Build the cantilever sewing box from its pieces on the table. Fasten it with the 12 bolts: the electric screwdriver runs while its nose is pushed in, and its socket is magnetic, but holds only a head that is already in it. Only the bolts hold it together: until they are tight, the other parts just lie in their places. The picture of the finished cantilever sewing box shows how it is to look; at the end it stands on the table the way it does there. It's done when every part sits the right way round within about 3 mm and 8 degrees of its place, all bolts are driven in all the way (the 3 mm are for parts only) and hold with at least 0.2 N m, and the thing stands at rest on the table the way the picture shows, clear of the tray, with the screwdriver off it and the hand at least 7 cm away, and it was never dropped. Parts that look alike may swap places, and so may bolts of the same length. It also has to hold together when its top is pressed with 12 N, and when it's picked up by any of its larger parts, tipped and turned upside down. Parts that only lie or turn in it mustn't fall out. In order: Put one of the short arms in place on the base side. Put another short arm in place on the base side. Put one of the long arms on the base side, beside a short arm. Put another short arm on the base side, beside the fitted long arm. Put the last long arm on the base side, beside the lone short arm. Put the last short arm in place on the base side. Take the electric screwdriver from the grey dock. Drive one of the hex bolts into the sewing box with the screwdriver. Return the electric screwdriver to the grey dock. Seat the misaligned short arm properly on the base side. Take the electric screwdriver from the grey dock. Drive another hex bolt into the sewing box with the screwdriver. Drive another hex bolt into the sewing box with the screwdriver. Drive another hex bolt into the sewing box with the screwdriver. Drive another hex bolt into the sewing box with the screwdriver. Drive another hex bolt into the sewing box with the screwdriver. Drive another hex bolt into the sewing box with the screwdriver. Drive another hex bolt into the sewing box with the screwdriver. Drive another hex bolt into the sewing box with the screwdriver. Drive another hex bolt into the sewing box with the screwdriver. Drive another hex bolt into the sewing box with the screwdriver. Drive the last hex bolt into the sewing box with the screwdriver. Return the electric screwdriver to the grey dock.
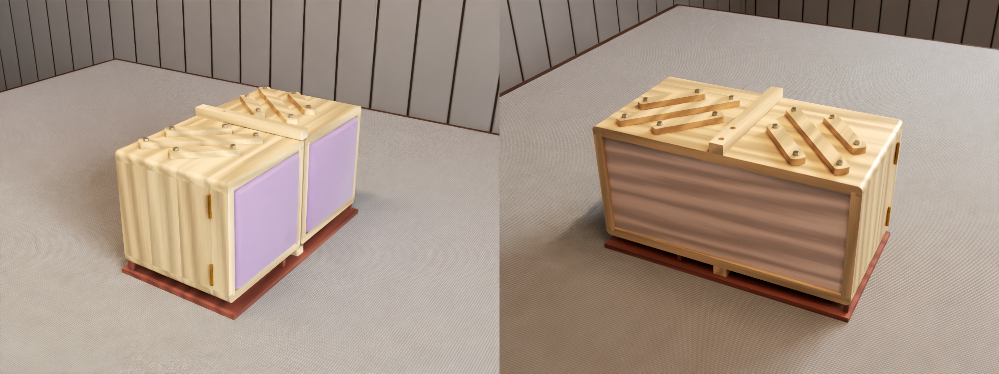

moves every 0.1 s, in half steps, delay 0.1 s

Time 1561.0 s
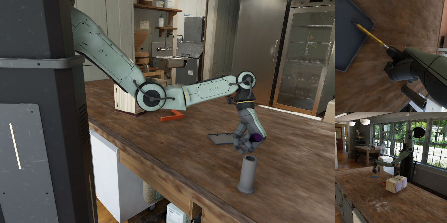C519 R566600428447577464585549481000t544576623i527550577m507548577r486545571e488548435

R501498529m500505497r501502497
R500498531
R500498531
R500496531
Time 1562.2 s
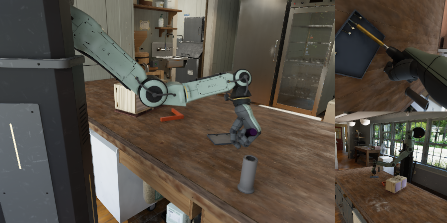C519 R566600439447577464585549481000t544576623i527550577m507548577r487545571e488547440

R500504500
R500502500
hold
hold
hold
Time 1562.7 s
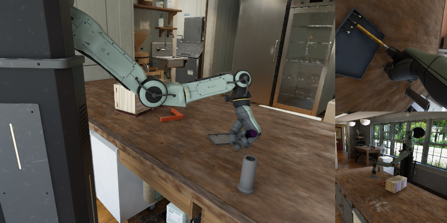C519 R566601438447577465585549481000t544576623i527550577m507548577r486545571e488547440

Rm499504496
hold
hold
Rr500501498
Ri502507493
hold
Rm500505496
hold
Ri501507493
hold
Ri500507493
Rm500505496
hold
hold
hold
hold
hold
hold
Rm501505497r500502498
hold
hold
hold
Rm500504496
hold
hold
Rm499504496
hold
hold
hold
hold
Rr500502497
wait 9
Rm500504497
R506498501500496500500
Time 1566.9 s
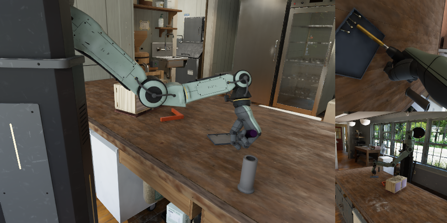C519 R566601438447577465585549481000t544576623i527550577m507548577r487545571e488547440

R518496502500486500500r500501498
R520494503501484498500
hold
R502496504
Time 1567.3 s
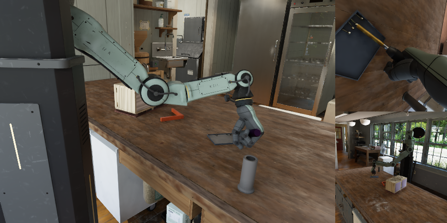C519 R570600439450577460586549488000t544576623i527550577m507548577r487545571e490545440

hold
R500498504m501504496
hold
R499500502r499502498
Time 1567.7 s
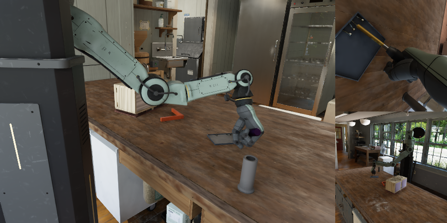C519 R570600439451577460586549488000t544576623i527550577m507548577r487545571e490545440

R501502503
R500502504
R500502504m500505497
hold
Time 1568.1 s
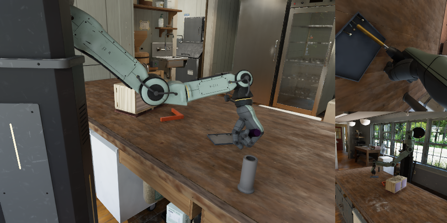C519 R570601439450578461586549488000t544576623i527550577m508548577r486545571e490545440

R500496504r500502498
R501494503i501506492m499504496
R502492501
R501492498
R501492494
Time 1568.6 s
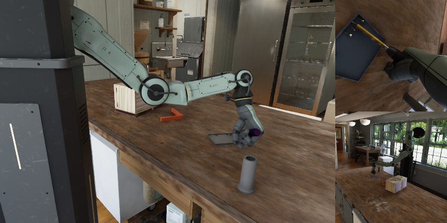C519 R570600440451578461586549488000t544576623i527549577m507548577r486545571e490545440

R501490491
R501490491r500502498
R501492491
R501492491500500500500
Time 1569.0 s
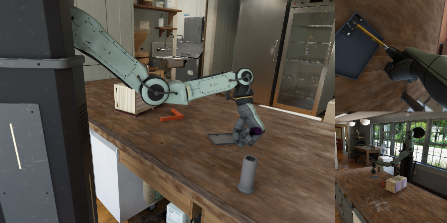C519 R570599438451577461586549488000t544576623i527549577m507548577r486545571e490545440

R500492493i501507493
hold
hold
hold
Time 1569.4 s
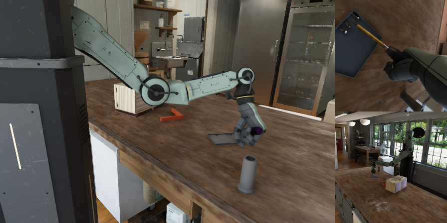C519 R570598437450577460586549488000t544576623i527550577m507548577r487545571e490545439

Rr501501498
Rm500505496
hold
hold
hold
Rr499502498
hold
Ri500507493
hold
hold
Rm501505497
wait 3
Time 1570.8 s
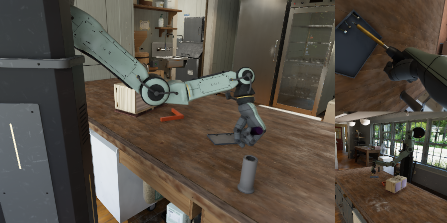C519 R570598437450577460586549488000t544576623i527550577m508549578r487545571e490545439

Rm500504496
Ri501507493
hold
hold
Rm499504496
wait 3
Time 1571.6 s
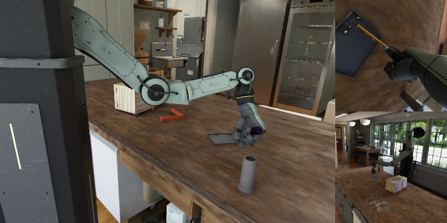C519 R570598437450577460586549488000t544576623i527550577m507548577r487545571e490545439

Rr500501497
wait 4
Rr500502498
hold
hold
hold
Rm500505497
hold
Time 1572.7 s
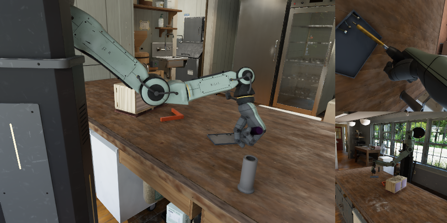C519 R570598437450577460586549488000t544576623i527550577m507548577r487545571e490545439

hold
hold
Ri501506492m501505496
hold
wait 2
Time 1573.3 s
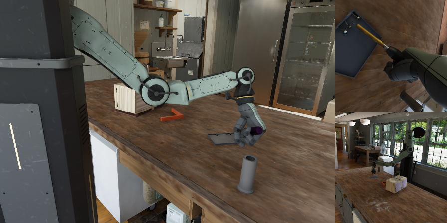C519 R570598437450577460586549488000t544576623i527549577m508548577r487545571e490545439

Rr500502498
hold
R498492503499498497500m499504496
R495482511498494496500i501507493
R491464525497486493500
R487444539496478491500
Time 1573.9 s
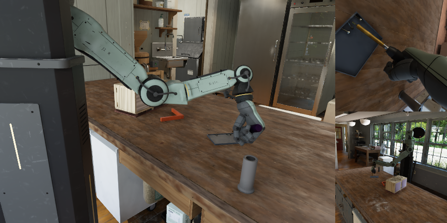C519 R570595438453577457587548490000t544576623i527550577m507548577r487545571e489546440

R483434550493472489500
R479430556491470487500
R477432559492470490500
R479434560492470490500m500505496
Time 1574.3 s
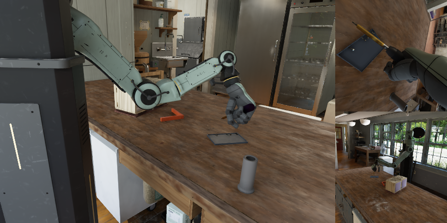C519 R567580449471578445592539508000t544576623i527550577m507548577r487545571e482551445

R479436564491470487500
R475436570491470487500
R472438572491470487500
R471442574491472487500
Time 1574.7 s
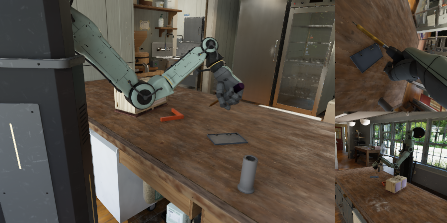C519 R563566463493576435591531527000t544576623i527550577m507548577r487545571e476553452

R470444575493472489500
R470444575494472487500
R467444576492472486500
R467446576492472486500r499502499
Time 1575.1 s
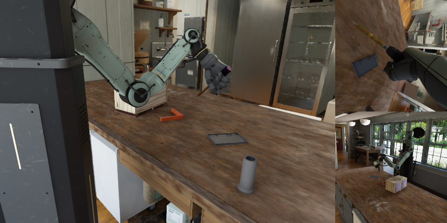C519 R557553480516571432586524545000t544576623i527550577m507548577r487545571e470554460

R466448578494472487500m500505497
R463452578494474487500
R459452581492474486500
R456456581494474487500r500501498
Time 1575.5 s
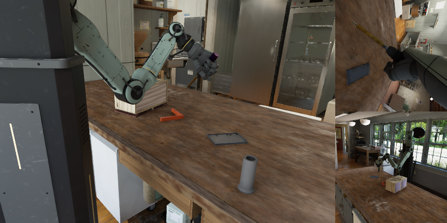C519 R550542498538564433577519562000t544576623i527550577m507549578r486545571e464553468

R454460577495474485500
R453462575495476485500i500507493m500504496
R451462575495476485500
R450464577495476485500r500501498
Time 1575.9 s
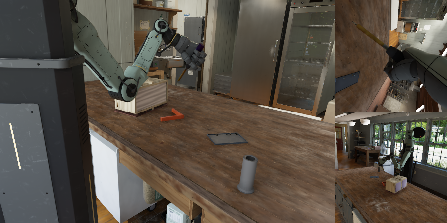C519 R541533516558555440565514575000t544576623i527550577m507549577r486545571e456553475

R446466575495476485500
R445468574495476485500
R443472573495478485500i501507493
R441476572495478485500
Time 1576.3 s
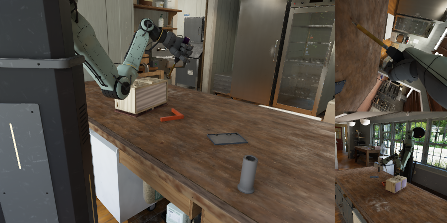C519 R529525533574544449552511585000t544576623i527550577m507548577r486545571e448553481

R441478572498478485500
R439480571498478485500
R438482570498478485500
R435482570498478485500
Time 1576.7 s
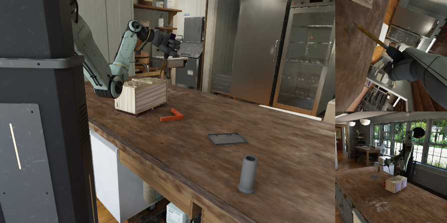C519 R517520550586533462538508592000t544576623i527550577m507548577r486545571e439553484

R433484569496478483500
R433486569497478482500
R434488567499480483500r501501498
R432492564501480484500
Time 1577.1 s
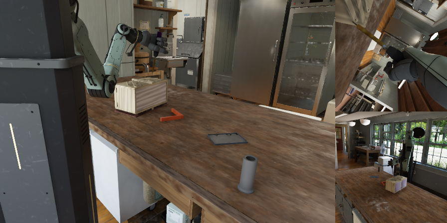C519 R502516566595519476524506597000t544576623i527550577m507548577r486545571e431554486

R429496562501480484500
R428500563499480483500i501507493
R436508557500482486500
R452520539499488490500
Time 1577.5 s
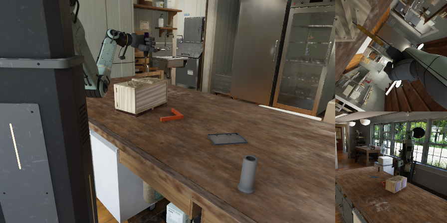C519 R486515581599506490510505599000t544576623i527550577m507548577r487545571e423554486

R473524521500492496500r499501498
R491524506501496498500
R500516500
R501508498
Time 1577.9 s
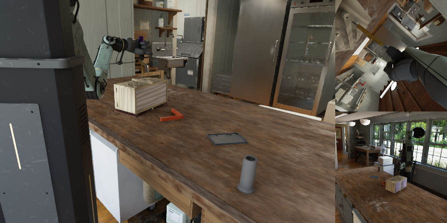C519 R481520586600502494506505600000t544576623i527550577m507548577r487545571e420555484

hold
R501498498500500504500
hold
hold
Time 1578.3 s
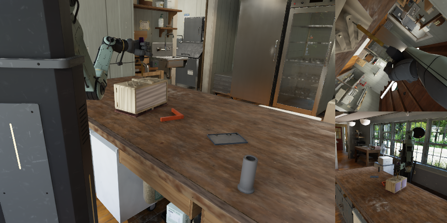C519 R482521586600503494506505600000t544576623i527550577m507548577r486545571e420556484

hold
Rr500502498
hold
hold
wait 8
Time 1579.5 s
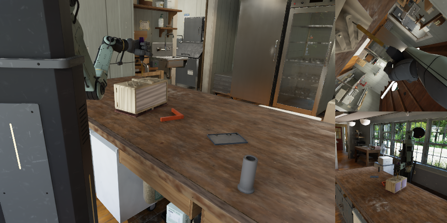C519 R482521586600503494506505600000t544576623i527550577m507548577r487545571e420556484

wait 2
R498500499
R498504499m500504497
R498506499
hold
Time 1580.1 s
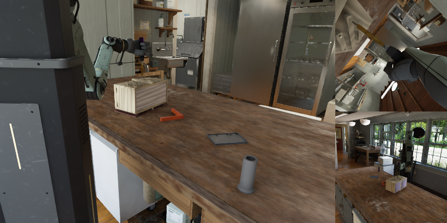C519 R481521586600503494506505600000t544576623i527550577m507548577r487545571e420556484

hold
hold
hold
hold
hold
Rr500501499
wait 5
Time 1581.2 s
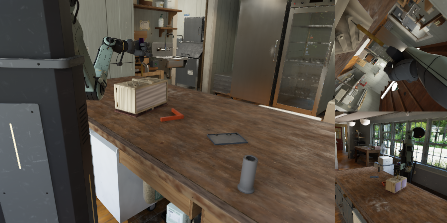C519 R481522586600503494506505600000t544576623i527550577m507548577r487545571e420556484

hold
Rr500501498
hold
Rm499504497
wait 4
Rm500504497
hold
hold
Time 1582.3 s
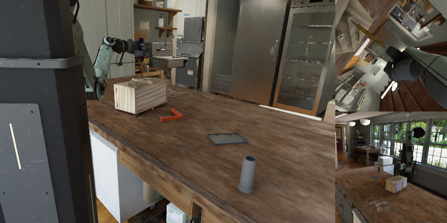C519 R481522586600503494506505600000t544576623i527550577m507548577r487545571e420556484

hold
hold
Rm501504497
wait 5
Rm499504496r500502498
hold
hold
R500500500
R500504500e501510503
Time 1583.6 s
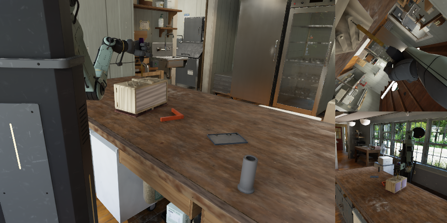C519 R481522586600503494506505600000t544576623i527550577m507548577r487545571e420556484

R500508500
R500508500m500504497
hold
hold
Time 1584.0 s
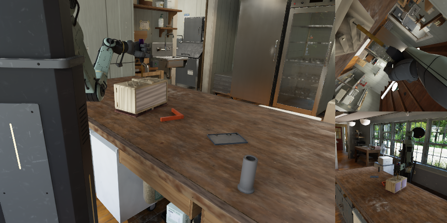C519 R481523586600503494506505600000t544576623i527550577m507548577r487545571e420558484

hold
hold
hold
Rr499501498
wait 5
Rr500501498
hold
hold
Ri501507494r501501498
R498500499m501504497
Re501510503
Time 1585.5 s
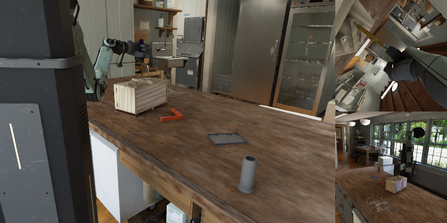C519 R481524586600503494506505600000t544576623i527550577m507548577r487545571e420558484

hold
hold
hold
Rm499504497r499502499
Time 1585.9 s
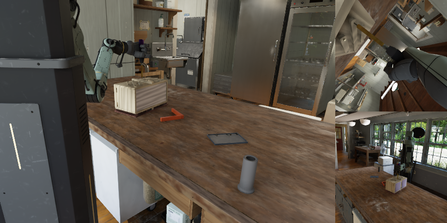C519 R481524586600503494505505600000t544576623i527550577m508548577r487545571e420559484

hold
Ri500507493
hold
hold
Rr500501498
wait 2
Ri501507493m500503496
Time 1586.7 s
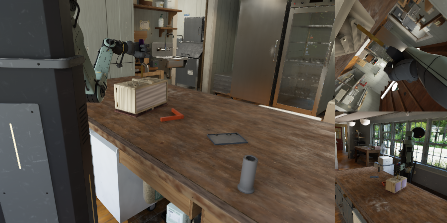C519 R481524586600503494506505600000t544576623i527550577m507549577r486545571e420559484

hold
hold
hold
hold
hold
hold
hold
hold
hold
Rm500504497
hold
Ri501507493r501501498
hold
hold
hold
hold
Rr499501498
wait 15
R500500500
hold
R500502500
R501504498
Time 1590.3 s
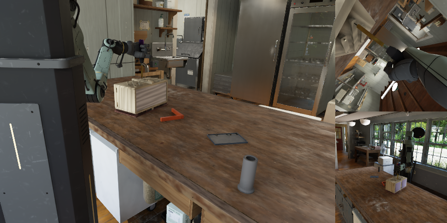C519 R481524586600503494506505600000t544576623i527550577m507548577r486545571e420559484

R501506498
R503506499
R503506499
R503510499r501502498
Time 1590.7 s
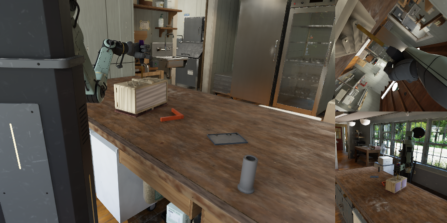C519 R482525586600503494506505600000t544576623i527550577m507548577r486545571e420559484

R502512501
R502510501
R502510501i501506492
R502510501
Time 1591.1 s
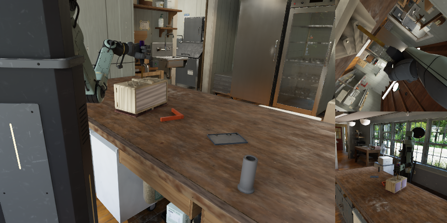C519 R482526585600504494505504600000t544576623i527550577m507548577r487545571e421559484

R500512500r499501498
hold
Ri501507493
hold
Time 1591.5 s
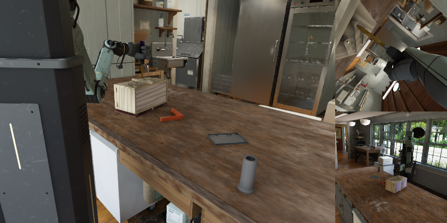C519 R482526585600505494505504600000t544576623i527549577m507548577r487545571e421559483

hold
hold
Rm501504497
hold
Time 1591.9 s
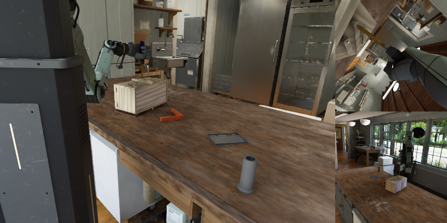C519 R482526585600505494505504600000t544576623i527550577m507548577r486545571e421559483

hold
Rm500504497
R499510502
Rr500502499
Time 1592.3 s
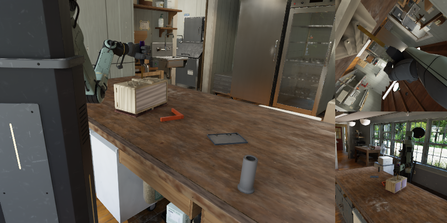C519 R482526585600505494505504600000t544576623i527550577m508548577r486545571e421559483

hold
hold
R499510502
hold
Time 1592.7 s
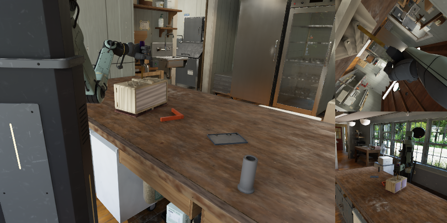C519 R482527585600505494505504600000t544576623i527550577m507548577r487545571e421559483

Rm499504497
hold
Rr500501498
hold
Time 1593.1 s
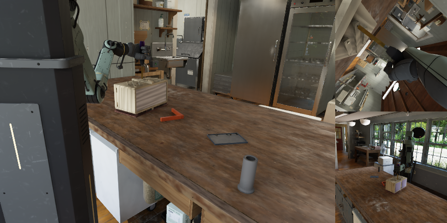C519 R482527585600505494505504600000t544576623i527550577m507548577r487545571e421559483

hold
R499510502
hold
R500510500
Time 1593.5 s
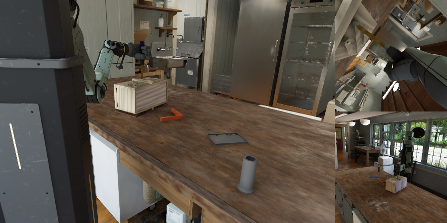C519 R482527586600505494505504600000t544576623i527550577m507548577r487545571e421559483

Rm501504497
hold
Ri501507494
hold
